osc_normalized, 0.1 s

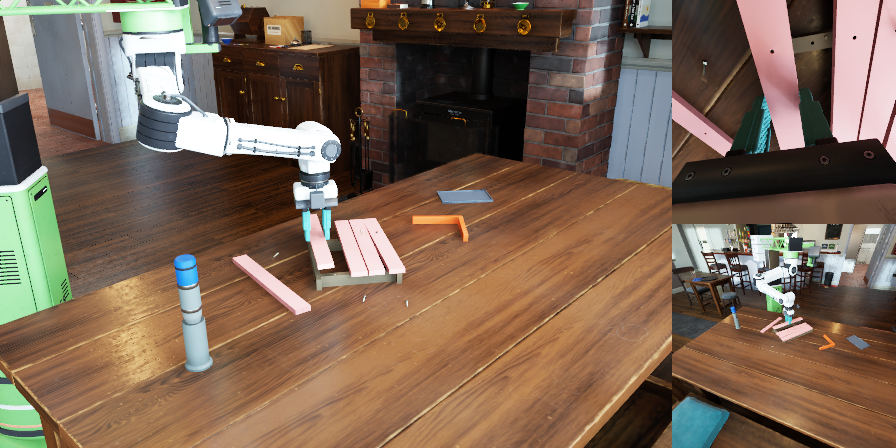R 689 -230 66, 0 0 -100, 100 6 0, 34. Base. Camera 640 -1607 625, 6 93 -36, 100 -8 -3

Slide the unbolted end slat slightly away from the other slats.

[0.001, 0.003, 0.004, 0.000, 0.000, -0.012, 0.98, 0.000, 0.000, 0.000]
